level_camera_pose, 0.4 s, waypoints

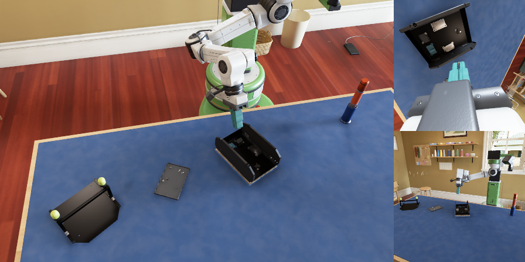R 148 854 779, 16 91 -39, 42 -42 -81, 5. Base. Camera 1819, 0 75 66, 100 0 0
R537713445516591461542458419005 B500500500

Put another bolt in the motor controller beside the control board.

R538742446516590461542457420000
